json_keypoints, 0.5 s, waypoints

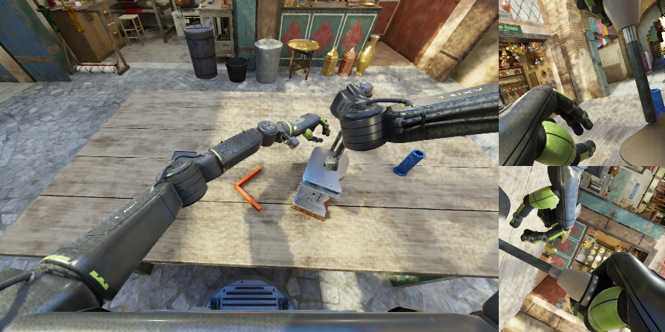R 521 -301 290, 46 -83 -32, 87 50 -4, 0, tips 16 41 123, 21 49 125, 6 44 123, -12 47 121, -27 46 108. L 588 -263 144, 6 -75 -66, -51 55 -66, 13, tips 15 -33 125, 24 -60 126, 6 -61 125, -10 -41 66, -21 -39 59. Base. Head 0 50. Camera 101 -3 561, 64 0 -77, 0 -100 0
{"right": {"points": [465.5, -201.8, 328.6, 512.1, -306.1, 290.4, 529.4, -296.1, 289.6], "thumb": [15.6, 41.4, 122.7], "index": [21.3, 48.6, 124.7], "middle": [5.7, 44.0, 122.7], "ring": [-12.3, 47.2, 121.5], "little": [-27.0, 45.8, 107.9]}, "left": {"points": [581.6, -173.1, 223.1, 580.1, -253.9, 132.8, 596.7, -271.8, 154.5], "thumb": [15.2, -33.1, 124.6], "index": [23.9, -60.4, 125.6], "middle": [6.4, -61.0, 125.0], "ring": [-9.8, -40.5, 65.9], "little": [-21.0, -39.3, 59.4]}, "base": [0.0, 0.0, 0.000], "head": [0.001, 0.872]}

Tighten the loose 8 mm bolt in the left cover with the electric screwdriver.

{"right": {"points": [464.6, -200.2, 325.1, 511.0, -304.0, 285.3, 528.3, -294.0, 284.5], "thumb": [19.3, 64.4, 112.6], "index": [18.3, 27.3, 112.6], "middle": [4.7, 41.3, 120.7], "little": [-28.1, 44.1, 107.5]}, "left": {"points": [583.2, -172.7, 222.4, 579.9, -253.6, 132.3, 596.7, -271.5, 153.6], "thumb": [15.1, -33.1, 124.8], "index": [23.9, -60.6, 125.6], "middle": [6.7, -60.4, 125.8], "ring": [-9.8, -40.6, 65.6], "little": [-20.8, -39.5, 58.7]}, "base": [0.0, -0.1, -0.001]}
